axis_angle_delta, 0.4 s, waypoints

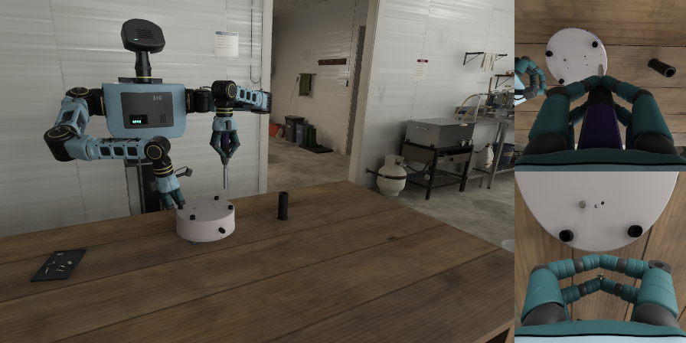R 474 17 879, -4 18 -98, 99 14 -1, 0, tips 19 -5 107, 19 5 106, -19 5 108, -19 -6 108. L 436 215 1048, 2 -1 -100, -2 100 -1, 0, tips 19 7 128, 19 -7 128, -19 -10 129, -19 11 130. Base. Camera 1443 -146 1320, -86 42 -30, 43 90 2

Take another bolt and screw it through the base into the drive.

right position: -0.5 4.9 -1.6; rotation: 0.12 -0.08 0.99 3.5; thumb: 0.0 0.7 -0.5; index: 0.0 -1.0 -0.7; middle: 0.0 -1.0 -0.9; ring: 0.0 1.1 -0.9
left position: 0.0 0.0 0.1; thumb: 0.0 -1.0 -0.5; index: 0.0 1.9 -1.0; middle: 0.0 2.2 -1.2; ring: 0.0 -2.4 -1.3
base: 0.0 0.0 0.0
